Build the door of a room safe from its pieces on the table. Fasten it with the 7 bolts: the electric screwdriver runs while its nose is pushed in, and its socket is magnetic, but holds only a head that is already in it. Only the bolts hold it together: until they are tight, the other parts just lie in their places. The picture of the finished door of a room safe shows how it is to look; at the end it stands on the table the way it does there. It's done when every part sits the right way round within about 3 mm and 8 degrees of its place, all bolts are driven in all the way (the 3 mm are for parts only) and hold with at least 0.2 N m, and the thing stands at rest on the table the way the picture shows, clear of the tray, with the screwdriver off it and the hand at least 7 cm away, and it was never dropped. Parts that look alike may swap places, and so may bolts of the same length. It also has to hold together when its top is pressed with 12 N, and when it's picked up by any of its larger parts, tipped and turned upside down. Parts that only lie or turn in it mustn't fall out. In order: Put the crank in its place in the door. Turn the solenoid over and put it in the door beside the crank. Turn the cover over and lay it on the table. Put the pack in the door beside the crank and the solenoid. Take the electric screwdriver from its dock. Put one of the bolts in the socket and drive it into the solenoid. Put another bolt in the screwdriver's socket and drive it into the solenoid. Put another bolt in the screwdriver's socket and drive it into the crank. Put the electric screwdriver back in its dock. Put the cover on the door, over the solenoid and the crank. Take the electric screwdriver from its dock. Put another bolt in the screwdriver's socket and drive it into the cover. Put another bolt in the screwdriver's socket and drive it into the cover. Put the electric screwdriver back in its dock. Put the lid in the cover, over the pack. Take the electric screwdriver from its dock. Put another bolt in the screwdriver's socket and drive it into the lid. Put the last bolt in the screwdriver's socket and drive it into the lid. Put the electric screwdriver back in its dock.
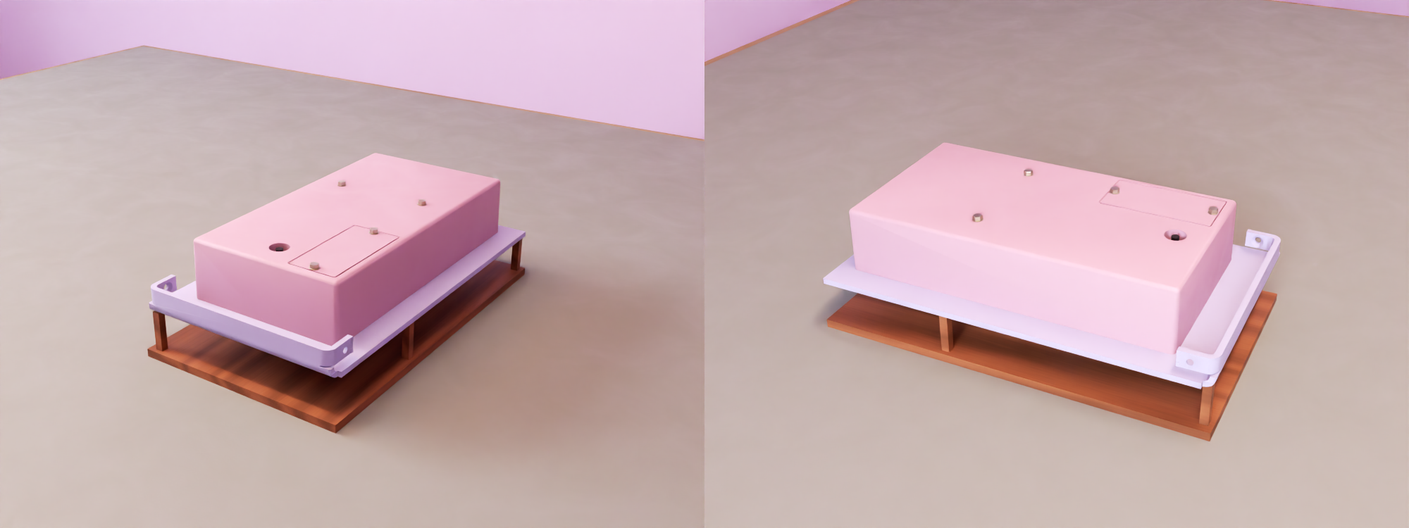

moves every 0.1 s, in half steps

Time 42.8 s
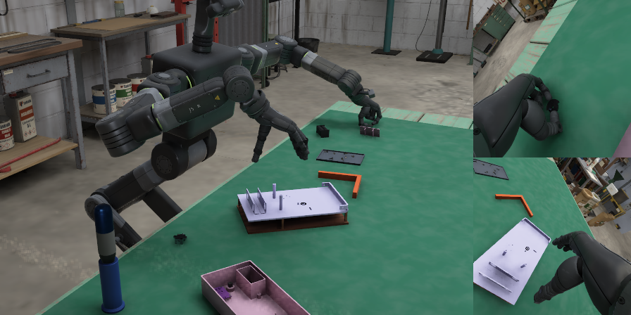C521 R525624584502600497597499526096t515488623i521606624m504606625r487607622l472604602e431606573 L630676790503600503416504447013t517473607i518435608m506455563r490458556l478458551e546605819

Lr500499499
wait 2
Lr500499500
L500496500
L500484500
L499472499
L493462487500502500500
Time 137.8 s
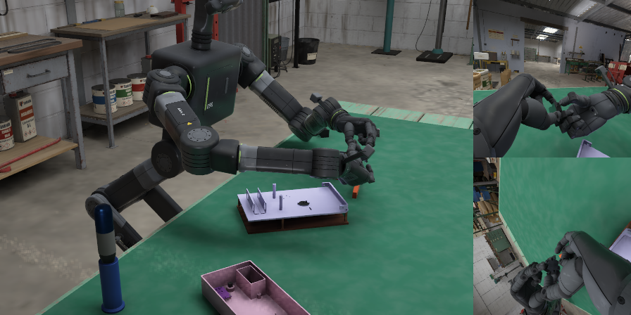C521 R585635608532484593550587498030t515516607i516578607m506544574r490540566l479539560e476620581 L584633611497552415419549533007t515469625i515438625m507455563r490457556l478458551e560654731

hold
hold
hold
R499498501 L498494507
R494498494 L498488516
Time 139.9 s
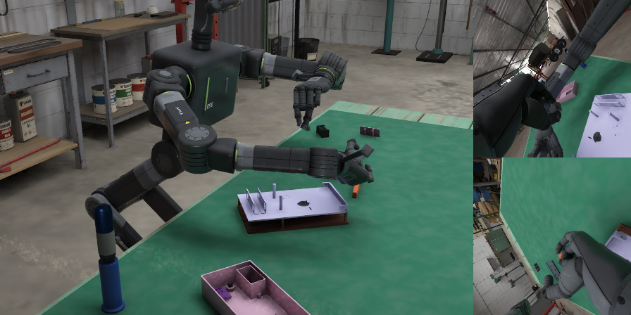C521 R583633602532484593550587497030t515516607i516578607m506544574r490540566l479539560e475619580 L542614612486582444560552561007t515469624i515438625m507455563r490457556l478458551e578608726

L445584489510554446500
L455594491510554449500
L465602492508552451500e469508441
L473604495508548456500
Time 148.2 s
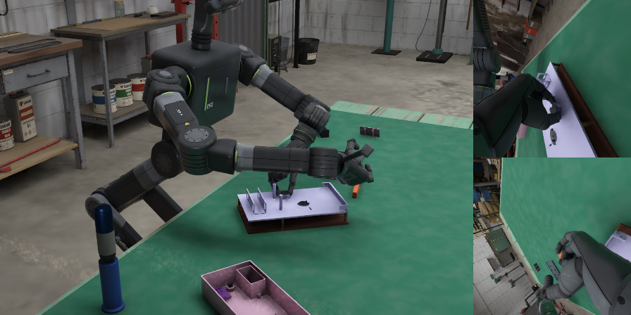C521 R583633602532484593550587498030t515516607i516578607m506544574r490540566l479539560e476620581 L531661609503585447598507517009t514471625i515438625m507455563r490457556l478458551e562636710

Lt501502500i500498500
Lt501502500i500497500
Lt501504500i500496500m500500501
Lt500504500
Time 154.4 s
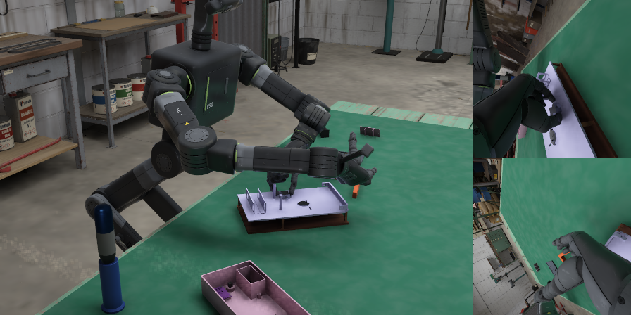C521 R583633602532484593550587498096t516488623i521605625m504603625r487600623l471596607e476620581 L531661609503585447598507517014t515474624i516433625m506457574r490460565l479461559e562636710

Rr500506499
hold
Rl499505497
hold
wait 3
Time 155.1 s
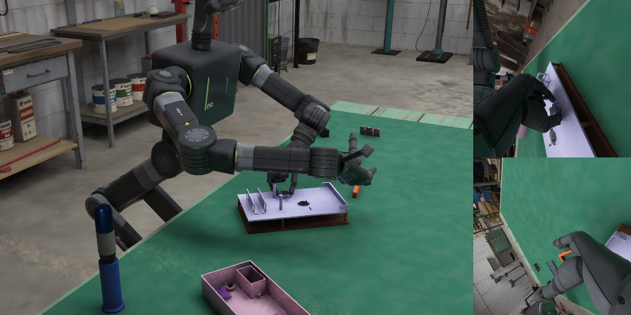C521 R583633602532484593550587498096t515488623i521603625m504606626r487607622l472601604e476620581 L531661609503585447598507517014t515474624i516433625m506457574r490460565l479461559e562636710

R494498497500502500500t500505501i500498500m500495499r500495500l499500500 L499492501
R489500488498502504500 L500484503
R474502473494506508500m500496500 L500468503
R460502455490508515500l500502499 L500452500i499500500
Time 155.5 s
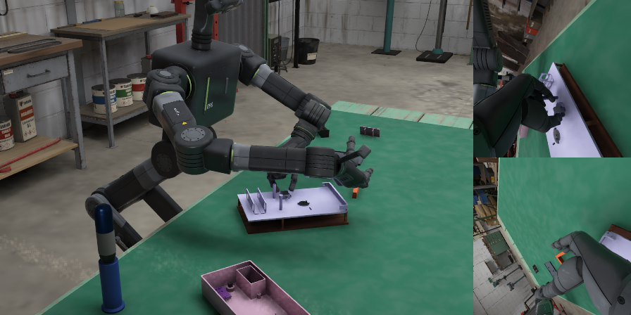C521 R580634598535488593546588494091t515493624i520597627m504601625r487602622l472599605e473619579 L531657609503585447598507517014t515474624i516433625m506457574r490460565l479461559e563635710

R443504438485512519500l500502499 L499442501
R432506426482514525500 L493440504
R424508421478516529500e438456479 L478450515
R420508419475518535500 L458460526
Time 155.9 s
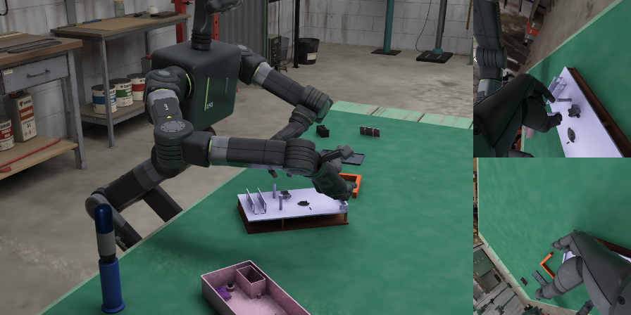C521 R567636583545506589529593479091t515493624i520597627m504601625r487602622l472600605e462613575 L529647611503585448598507517014t515474624i515433625m506457574r490460565l479460559e564630708

R420506419472520538500 L444474537l500500501
R424510421472522540500 L438486540r500500501
R427510421472522540500 L445492536
R428510422471524542500 L461494526
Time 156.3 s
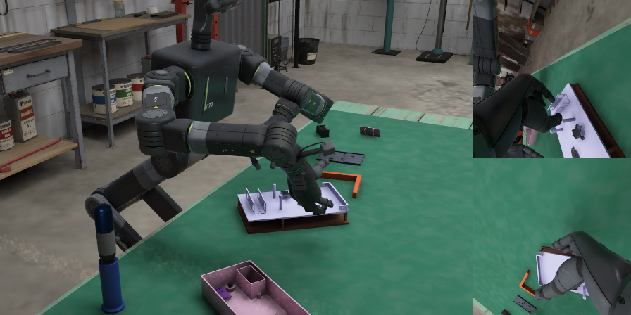C521 R552640566552535578499592460091t515493624i520597627m504601625r487602622l472600605e452604573 L518644617504585447598507517014t515474624i515433625m506457574r490460566l479461560e565631710

R428508422469524543500 L478494515
R430504423468524545500e492464500 L491496508
R430504421468524545500
R430504421469524543500
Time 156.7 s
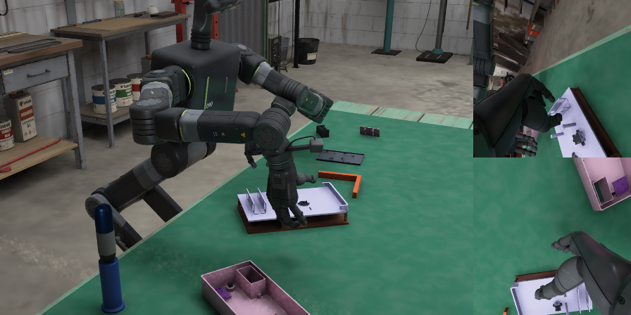C521 R538642550549564559466576445091t515493624i520597627m504601625r487602622l472600605e449598573 L516644618503585447598507517014t515474624i515433625m506457574r490460566l479460560e565631711

R431508419468524545500
R432508424469524543500
R432510424469524543500e521482502
R427512423471524542500 Le503494497
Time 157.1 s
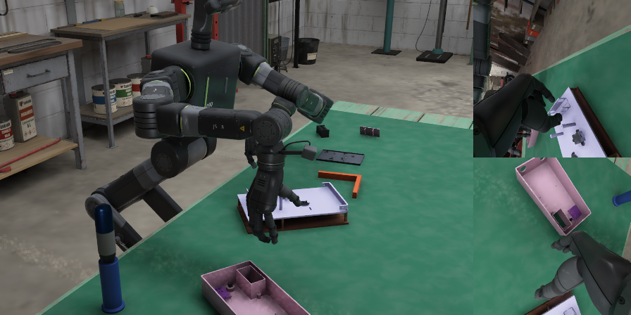C521 R524646533535586536438550440091t515493624i520597627m504601625r487602622l472600605e451595573 L516644618503585448598507517014t515474624i515433625m506457574r490460566l479460560e565631711

R428510419471522542500
R431510419472522540500
R434514419475520538500
R434514419475518535500
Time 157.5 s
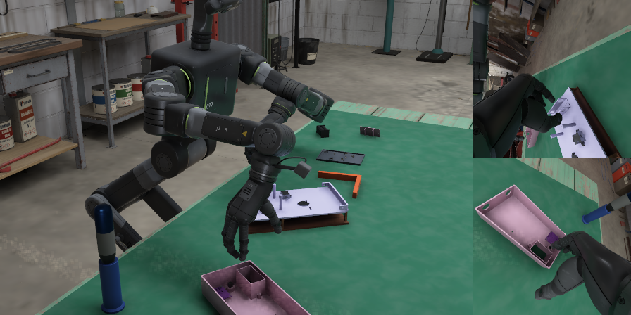C521 R509649515515598516420521444091t515493624i520597627m504601625r487602622l472600605e457594574 L516644618503585447598507517014t515474624i515433625m506457574r490460566l479460560e565630711

R437514422477516531500
R442514428481514526500
R452512444487510518500
R465508464491506514500
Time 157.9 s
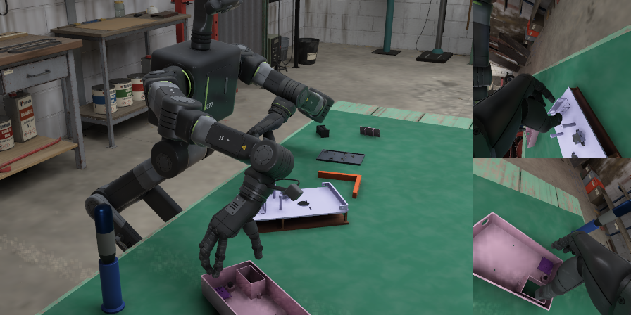C521 R498652501500600505413502450091t515493624i520597627m504601625r487602622l472600605e466597575 L516644618503585448598507517014t515474624i515433625m506457574r490460566l479460560e565630711

R481504483
R493500496
hold
hold
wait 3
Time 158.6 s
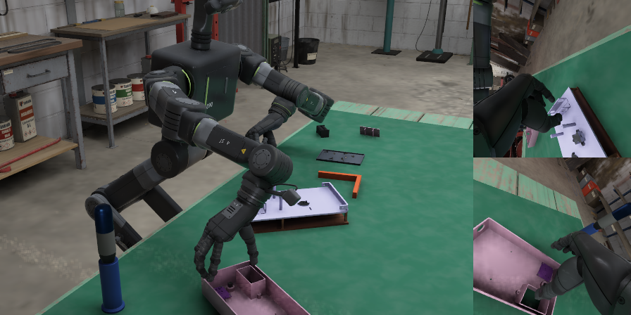C521 R496652499498600503413500451091t515493624i520597627m504601625r487602622l472600605e468598576 L516644618503585447598507517014t515474624i515433625m506457574r490460566l479460560e565630711

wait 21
R498502504
R498510507499500501500
R500524508499502501500
R500538511
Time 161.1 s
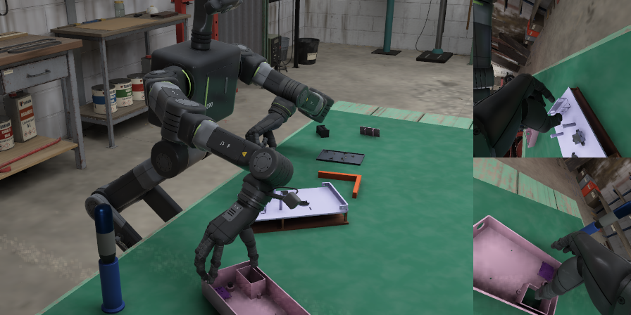C521 R496655500497600503413499451091t515493624i520597627m504601625r487602622l472600605e468599576 L516644618503585447598507517014t515474624i515433625m506457574r490460566l479460560e565630711

R501544510
R497540508e504516502
R498530504
R498520504
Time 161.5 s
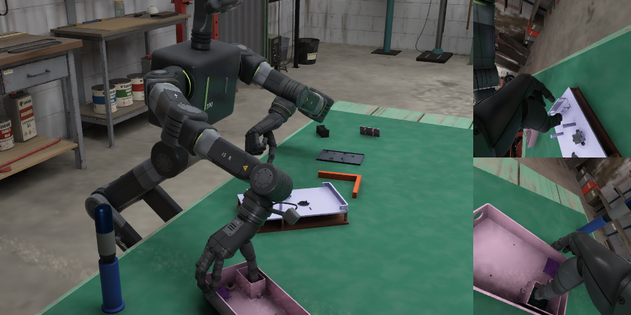C521 R496663501497600503412499452091t515493624i520597627m504601625r487602622l472600605e468602576 L516644618503585447598507517014t515474624i515433625m506457574r490460566l479460560e565630711

R498512504
R500504503i500501499
Ri501502499
hold
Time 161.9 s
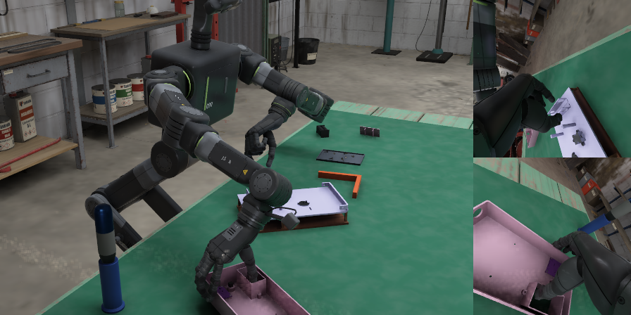C521 R496665500497600503412499452091t515493624i521597627m504601625r487602622l472600605e469604576 L516644618503585447598507517014t515474624i515433625m506457574r490460566l479460560e565630711

Ri501504498
Ri500504498
Rt500505500i500509497m500496500r500496500l500497502
Rt500511500i500507498m500491500r500491500l500492504
Rt500513500m500488500r500488500l500490504
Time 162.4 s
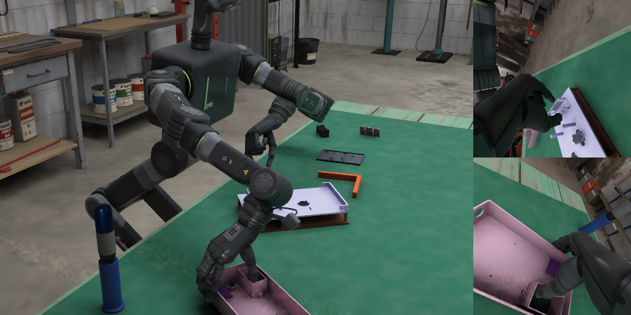C521 R496665501497600503413499452086t515498624i521601626m504597625r487598622l472597606e469604576 L516644618503585447598507517014t515474624i515433625m506457574r490460566l479460560e565630711

Ri500503499m500488500r500488500l500492503
Rt500503500i500499500m500499500r500499500l500498501
Rt500523500i500489503m500497500r500503500l500505498
Rt501541495i499480504m500493499
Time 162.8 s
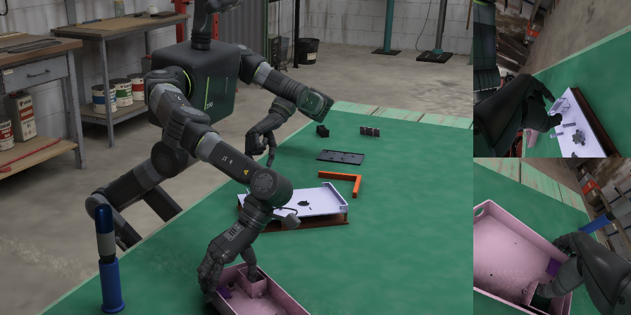C521 R497665501497600503413499451080t515502624i521601626m504593626r487593622l472592608e469604576 L516644618503585447598507517014t515474624i515433625m506457574r490460566l479460560e565630711

Rt503549491i499476504m500487499r501495500l501503499
Rm501484499r501491501l500501500
Rt503546490i500477502m501482498l500497501
R498498504l500497501
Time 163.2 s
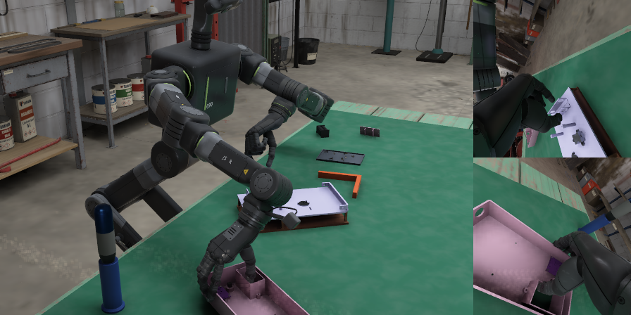C521 R496665500497600502413499451076t515504625i521598627m504593626r488594622l473593608e469604576 L516644618503585447598507517014t515474624i515433625m506457574r490460566l479460560e565630711

Rt503548489m500484498l500499500
R500500506500500500500m500486498r500494500l499504499
Ri499479502r500495500
hold
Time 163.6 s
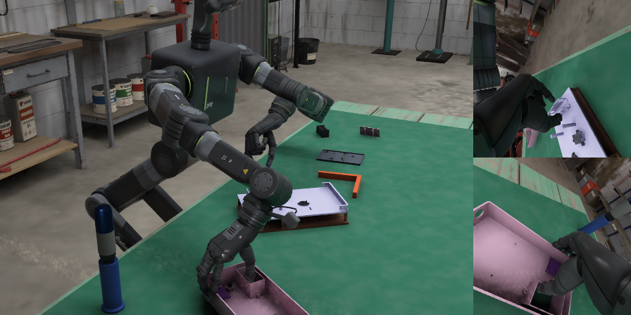C521 R496665500497600501413498452076t515504625i521597627m504592626r487593622l473592608e468603576 L516644618503585447598507517014t515474624i515433625m506457574r490460566l479460560e565630711

Rl500502499 L499498501
hold
hold
hold
hold
hold
hold
hold
hold
hold
Ri500480502
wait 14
Ri500480502
Lt500502500i500497501m500500502
Lt499512502i500486502m499499514r500501507l501501502
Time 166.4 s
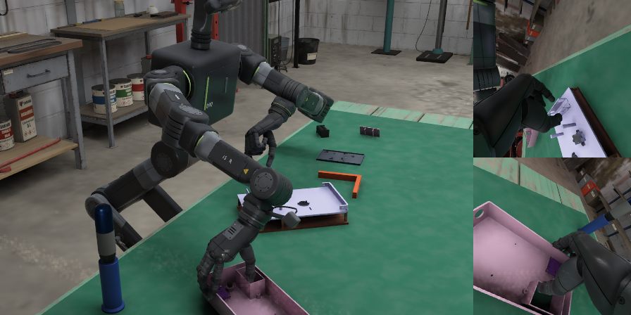C521 R496665500497600501413498451076t515504625i521597627m504593626r487593622l473592608e469603576 L516644618503585447598507517014t515474624i515432625m506457574r490460566l479460560e565630711

Lt499525502i502474502m498483538r499495532l501502520
Lt500533499i504469498m498452547r498464553l498485542
Lt501528497i503478497m499441536r495436546l493450544
Li504487497m500460515r497445524l491439525
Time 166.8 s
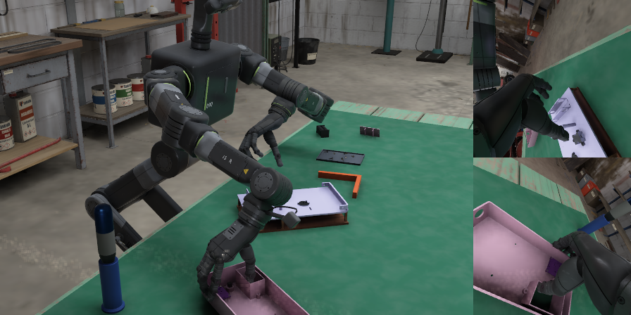C521 R496665500497600501413498451076t515504625i521597627m504593626r487593622l473592608e469603576 L516644618503585447598507517091t515509624i518398625m504408626r486416623l475433608e565630711

Lm500479501r501465502l493451502
Lm500491499r502486498l500480494
Ll501491495
hold
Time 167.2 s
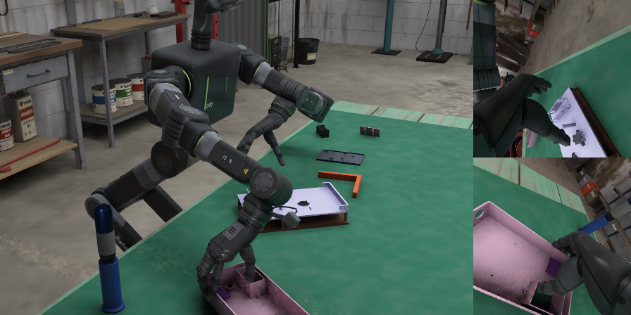C521 R496665500497600501413498451076t515504625i521597627m504593626r487593622l473592608e469603576 L516644618503585447598507517096t515512623i521395624m504394625r488393622l472398603e565630711

hold
R500496506 L503498503501500501500t500495501i500504501m500505500r500505500l500502501
R500486506 L511496500504494504500t500492502i500502500m500501500r500506500l500503502
R500470506 L526494498508486509500t500487503i500504501m500503500
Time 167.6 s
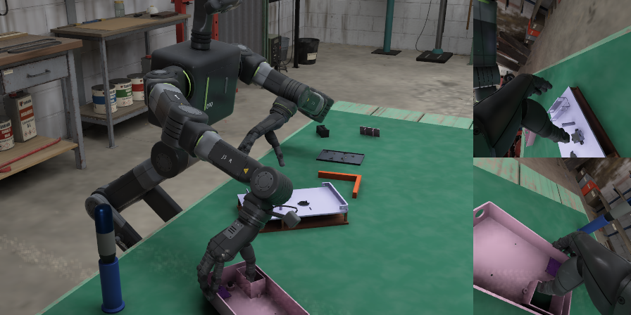C521 R496664500497600502413498451076t516504625i521597627m504593626r487593622l473592608e468603576 L517644618503586449598508520095t515507624i520398625m504397625r488398622l472398604e565630711

R500446506 L541488497517472515500t499499500m500502500l501503502
R503430509502500496500t502549489 L555484497524460522500l500501500
R509422519506496489500r500494500 L565482496529450528500
R525428532509490480500i500482502l499499500 L569484494530446532500t500502500
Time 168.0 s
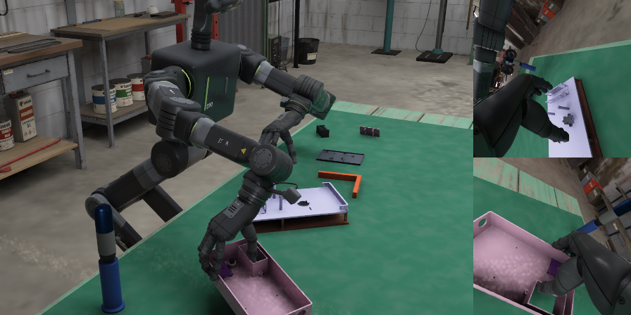C521 R498651502501600504413503450076t515504625i521596627m503593626r487593622l473593608e465597575 L529642617501594465586517548093t515507624i520399626m504399625r488399622l473402606e567628712

R541436543512488475500 L567482497530444535500
R554446551513486468500l499500500e469472496 L565482499530440535500
R561456555515484466500i499482502 L562484501529440533500e513484510
R564464558516482462500r501494500e469486496 L562486501528440535500
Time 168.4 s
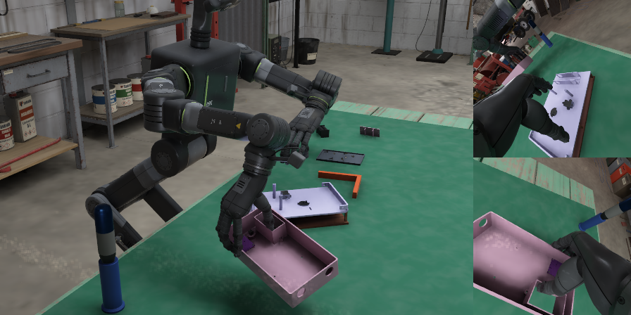C521 R508642511519597513420523444076t516504625i522596627m503592626r487592622l473592608e457591574 L540639617490598481560521577093t515507625i520399626m504399625r488399622l473403606e569624714

R564476561518482464500 L562494501527442537500
R565470559518482458500 L565484499525440537500
R561478561519480457500r500493500 L561488503523440536500
R558482561521480455500t501549489 L558488503522440537500
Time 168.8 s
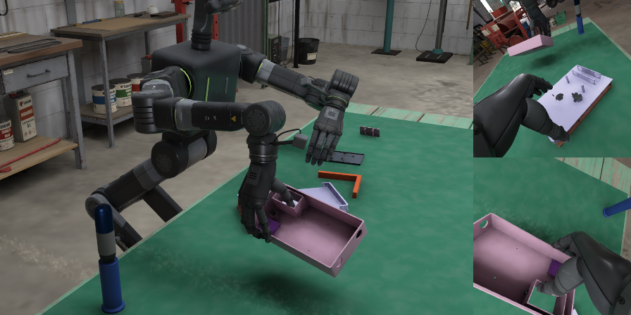C521 R523637524543585530440552439075t516504625i522596627m503593626r487592622l473593608e451592573 L554638618468594490513514598093t515507625i520399626m504399625r488399622l473403606e571624717

R561482561521478455500 L559490501520440539500
R564486558521478455500r501493500 L559492498520440539500
R567492561521478455500i499482502e484518498 L558492503519440540500
R565500562521480455500 L556490507517440541500e509494519
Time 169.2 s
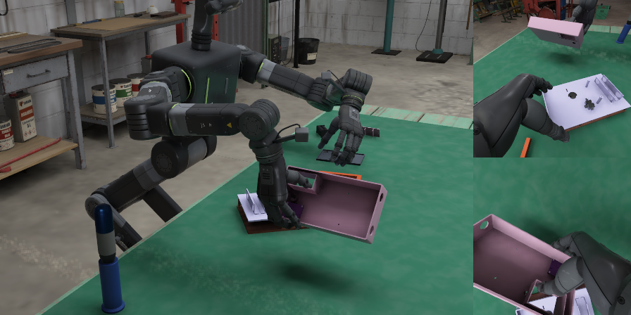C521 R536635536560564548468574441075t515504625i522596627m503592626r487592622l473593608e447595573 L564636618448584486471499596093t515507625i520399626m504399625r488399622l473403606e573623719

R565500562519480454500 L558490511515440541500
R569498564521480452500 L559484510513440540500
R568504565521478452500 L556492510513440543500
R571504565521478455500 L556490507510440543500
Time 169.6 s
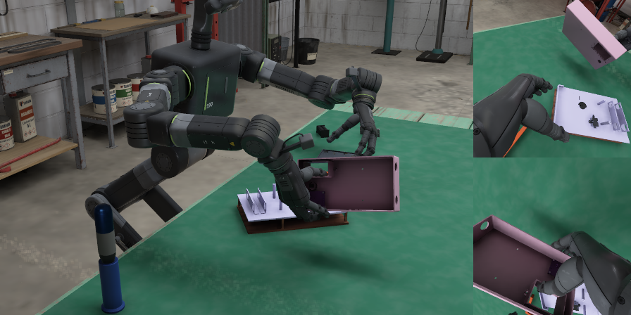C521 R548634548567540563496586449075t515504625i522596627m503593626r487592622l473593608e446600572 L574635619436572472442480579093t515507625i520400626m504399625r488399622l473403606e574623724

R574502565519480454500 L558488506509438544500
R575502567521480455500m502485499 L561490506508438543500
R575502567521480455500i498483502l500499500 L561490506506438544500
R574506565518482458500 L562492504505440545500
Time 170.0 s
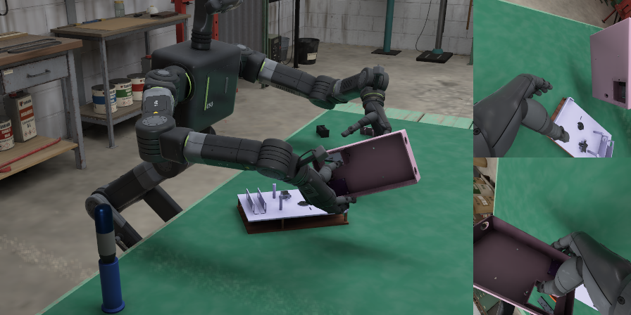C521 R564634562563507577533588465075t516504625i521596627m503592626r487592622l473592608e452609573 L587632619435552444424453545093t515507625i520400626m504399625r488399622l473402606e575624727

R571510565518482461500m502485498 L564490497502440545500e503494503
R568512565516484462500l499501500 L562490490502444542500
R571512565516484465500t500549489 L558490483501448538500
R572514567513486468500i500483502e581568539 L544496474499458531500
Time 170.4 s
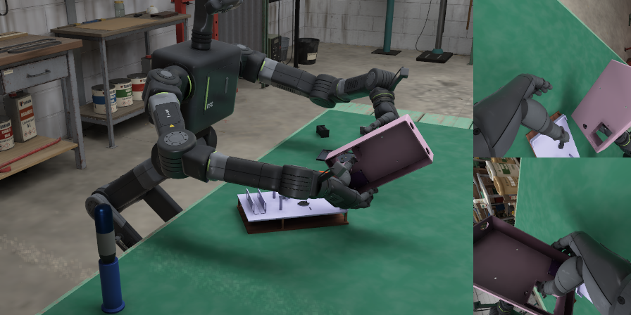C521 R578636575553484583557580480075t515504625i520596627m504593626r487592621l473593608e463620577 L599631616448536423429432516093t515507625i520400626m504399625r488399622l473402606e575623727

R568514565512488472500l499498501 L519502468498472521500
R557514562510490476500t501548489l499496501 L498506466498484510500
R540504553507494485500 L485506470
R526496544l500497501 L482504478
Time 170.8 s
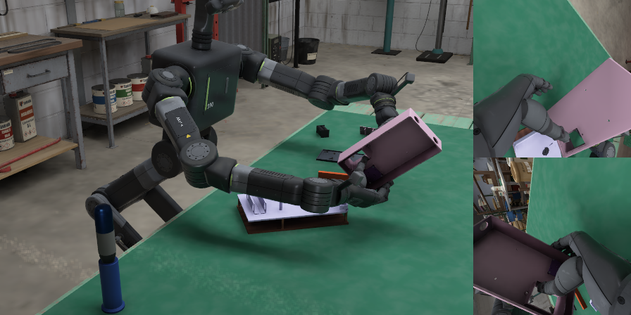C521 R588638586545471585568572488075t515504625i521596627m504593626r487593621l472593608e476630584 L599632609454532417432427510093t515507625i520400626m504399625r488399622l473402606e573622721

R515488536l500499500
R509488527500500500500
R504492516 L500498503
Ri499484502
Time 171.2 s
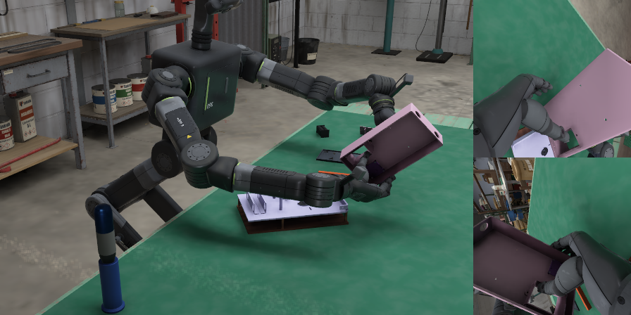C521 R590637590545471585568572489075t515504625i521596627m504593626r487593621l472593607e477631585 L599632608454532417432427510093t515507625i520400626m504399625r488399622l472402606e573622720

hold
Rl500498501
hold
hold
hold
Rt502548489
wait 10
Rl501497501
hold
Ri498485502
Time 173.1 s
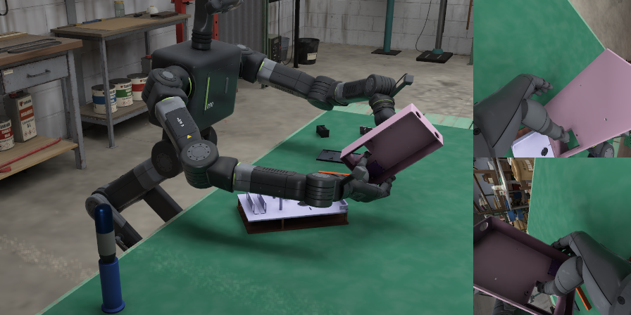C521 R590637590545471585568572489075t515504625i521596627m504593626r487593621l473593608e477631585 L599632608454532417432427510093t515507625i520400626m504399625r488399622l472401605e573622720

Rl499498501
hold
hold
Rl500495502
hold
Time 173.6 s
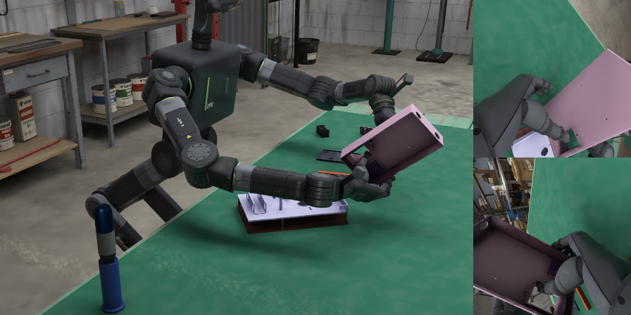C521 R590637590545471585568572489075t515504625i520596627m504593626r487592621l473592608e477631585 L599632608454532417432427510093t515507625i520400626m504399625r488399622l472401605e573622720

Ri500485502l500496501
Rl500499500
hold
hold
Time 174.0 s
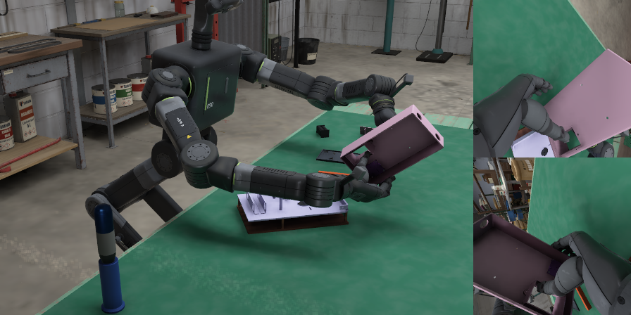C521 R590637590545471585568572489075t516504625i520596627m504592626r487592622l474591608e477631585 L599632608454532417432427510093t515507625i520400626m504399625r488399622l472401605e573622720

hold
hold
Rl498500500
Rt500548489
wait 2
L493502498499496501500
L487506493494492503500
L482508484493490504500
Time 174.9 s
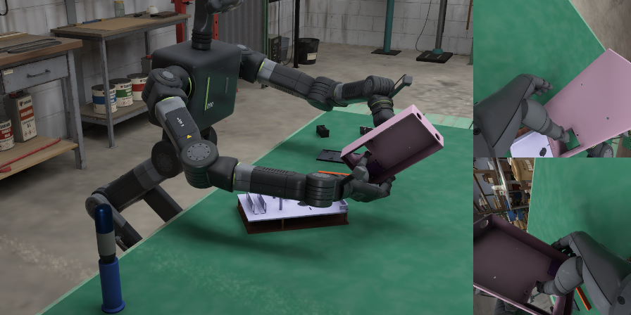C521 R590637590545471585568572489075t516504625i520596627m504592626r487592622l473592608e477631585 L598633607455531416433427509093t515507625i520400626m504399625r488399622l472401605e573624720

L481506480491490503500
L482506478
L483506480
Rt499548489 L488500484
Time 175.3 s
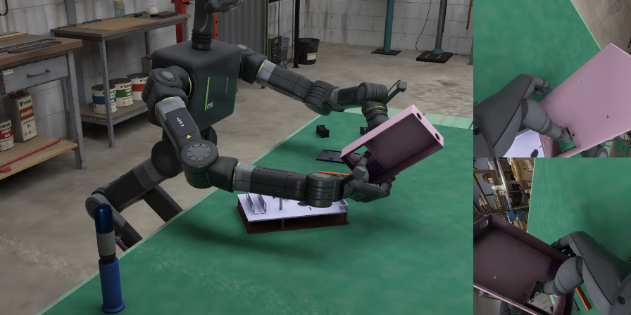C521 R590637590545471585568572489075t516504625i520596627m504592626r487592622l473592608e477631585 L595635602459527413433426509093t515507625i520400626m504399625r488399622l472401605e571626718

L490500487
L494500494
Rr501492501
Ri500486502l499499500
